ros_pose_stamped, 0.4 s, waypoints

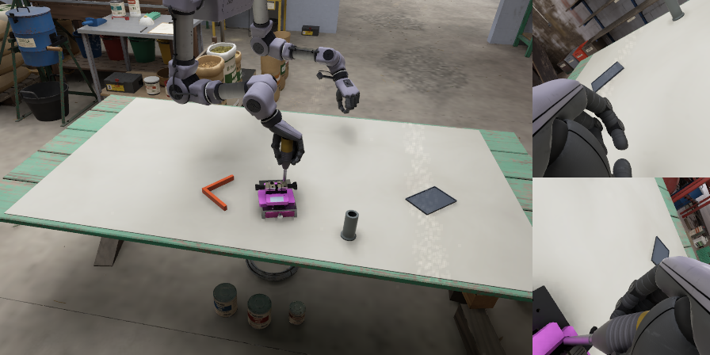R 375 -245 169, 12 -26 -96, 69 71 -11, 25, tips 11 25 124, 22 66 125, 5 65 125, -12 60 122, -31 61 110. L 422 270 121, 13 -11 -99, -75 64 -17, 1, tips 16 -34 109, 22 -58 110, 5 -43 74, -11 -40 66, -27 -38 59. Base. Camera 755 -1204 827, -35 74 -58, 90 43 1
right_pose: {position: {x: 0.3750, y: -0.2454, z: 0.1686}, orientation: {x: 0.365, y: 0.920, z: -0.101, w: 0.103}}
right_gripper: {position: 0.0253}
right_thumb: {thumb_x: 0.0115, thumb_y: 0.0251, thumb_z: 0.1236}
right_index: {index_x: 0.0222, index_y: 0.0661, index_z: 0.1249}
right_middle: {middle_x: 0.0050, middle_y: 0.0648, middle_z: 0.1251}
right_ring: {ring_x: -0.0119, ring_y: 0.0603, ring_z: 0.1217}
right_little: {little_x: -0.0310, little_y: 0.0609, little_z: 0.1097}
left_pose: {position: {x: 0.4216, y: 0.2699, z: 0.1210}, orientation: {x: -0.420, y: 0.904, z: -0.078, w: 0.036}}
left_gripper: {position: 0.0012}
left_thumb: {thumb_x: 0.0156, thumb_y: -0.0344, thumb_z: 0.1087}
left_index: {index_x: 0.0218, index_y: -0.0579, index_z: 0.1098}
left_middle: {middle_x: 0.0050, middle_y: -0.0433, middle_z: 0.0741}
left_ring: {ring_x: -0.0113, ring_y: -0.0402, ring_z: 0.0659}
left_little: {little_x: -0.0271, little_y: -0.0376, little_z: 0.0592}
base: {forward: 0.0000, left: 0.0000, turn_left: 0.000}

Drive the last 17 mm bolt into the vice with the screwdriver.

right_pose: {position: {x: 0.3747, y: -0.2449, z: 0.1693}, orientation: {x: 0.362, y: 0.921, z: -0.102, w: 0.104}}
right_gripper: {position: 0.0106}
right_thumb: {thumb_x: 0.0212, thumb_y: 0.0631, thumb_z: 0.1078}
right_index: {index_x: 0.0202, index_y: 0.0424, index_z: 0.1151}
right_middle: {middle_x: 0.0040, middle_y: 0.0539, middle_z: 0.1211}
right_ring: {ring_x: -0.0115, ring_y: 0.0610, ring_z: 0.1217}
right_little: {little_x: -0.0310, little_y: 0.0617, little_z: 0.1097}
left_pose: {position: {x: 0.4210, y: 0.2696, z: 0.1209}, orientation: {x: -0.420, y: 0.903, z: -0.082, w: 0.035}}
left_gripper: {position: 0.0014}
left_thumb: {thumb_x: 0.0157, thumb_y: -0.0345, thumb_z: 0.1078}
left_index: {index_x: 0.0218, index_y: -0.0579, index_z: 0.1099}
left_middle: {middle_x: 0.0050, middle_y: -0.0433, middle_z: 0.0742}
left_ring: {ring_x: -0.0114, ring_y: -0.0402, ring_z: 0.0660}
left_little: {little_x: -0.0271, little_y: -0.0377, little_z: 0.0588}
base: {forward: 0.0002, left: -0.0001, turn_left: 0.000}
